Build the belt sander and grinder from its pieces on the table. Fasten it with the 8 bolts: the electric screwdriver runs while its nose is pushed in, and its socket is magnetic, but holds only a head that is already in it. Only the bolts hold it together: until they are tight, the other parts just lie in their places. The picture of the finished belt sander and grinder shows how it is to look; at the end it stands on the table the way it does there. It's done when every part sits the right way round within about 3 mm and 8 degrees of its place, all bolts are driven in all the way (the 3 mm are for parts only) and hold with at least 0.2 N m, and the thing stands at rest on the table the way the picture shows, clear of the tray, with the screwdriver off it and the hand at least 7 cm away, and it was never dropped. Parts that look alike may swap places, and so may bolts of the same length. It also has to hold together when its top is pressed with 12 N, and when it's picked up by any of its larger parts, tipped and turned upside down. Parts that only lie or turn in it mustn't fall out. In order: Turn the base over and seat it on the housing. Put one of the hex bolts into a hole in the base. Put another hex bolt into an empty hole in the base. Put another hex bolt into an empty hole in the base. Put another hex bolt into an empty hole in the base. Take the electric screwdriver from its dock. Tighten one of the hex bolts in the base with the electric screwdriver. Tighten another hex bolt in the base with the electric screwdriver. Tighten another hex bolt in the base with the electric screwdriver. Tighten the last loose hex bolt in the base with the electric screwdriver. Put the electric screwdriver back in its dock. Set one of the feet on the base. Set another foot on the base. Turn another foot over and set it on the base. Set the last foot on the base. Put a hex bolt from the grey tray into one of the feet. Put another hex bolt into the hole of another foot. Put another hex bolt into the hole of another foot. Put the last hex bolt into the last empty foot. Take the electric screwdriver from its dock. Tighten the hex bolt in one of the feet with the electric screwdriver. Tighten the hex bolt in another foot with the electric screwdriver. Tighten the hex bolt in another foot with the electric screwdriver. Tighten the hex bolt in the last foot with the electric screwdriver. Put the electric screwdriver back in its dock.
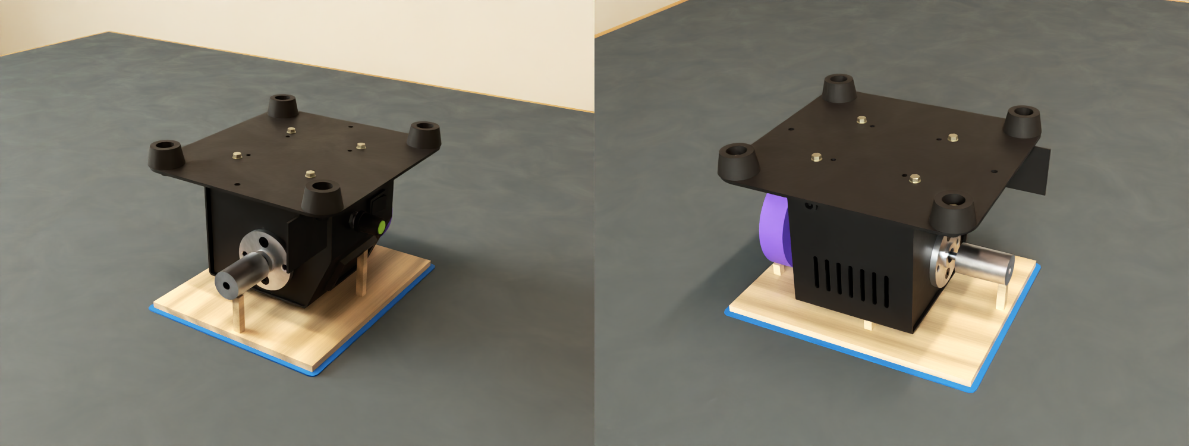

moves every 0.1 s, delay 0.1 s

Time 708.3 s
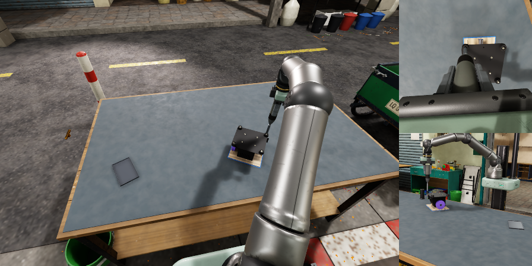C546 R589647423499600501467501406036e563571338

hold
R499498500
R498499501
R498499502
R499500501
hold
R500500500
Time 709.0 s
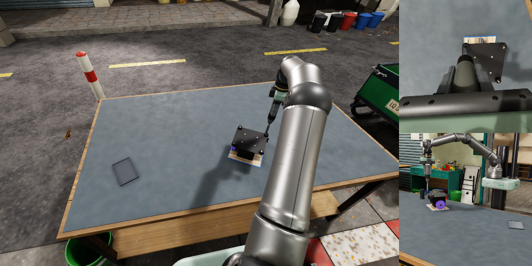C546 R588648423499600501466501406036e563571338

hold
R500500500
hold
R499500499
hold
R500501499
hold
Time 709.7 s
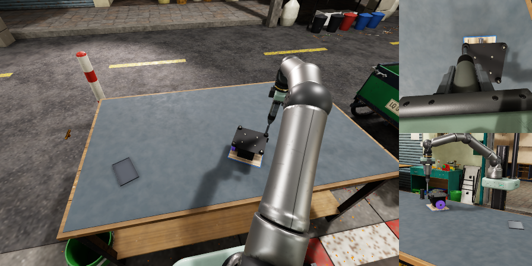C546 R588648423500600501466501406036e563571338

R501500500
hold
R500500501
hold
hold
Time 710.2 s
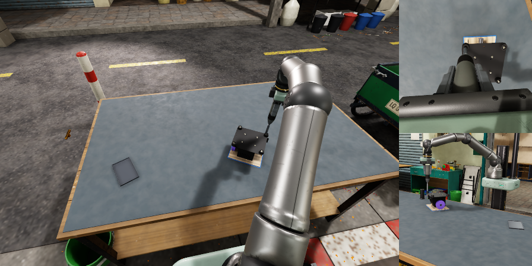C546 R588648423499600501466501406036e563572339

R500500499
hold
hold
hold
hold
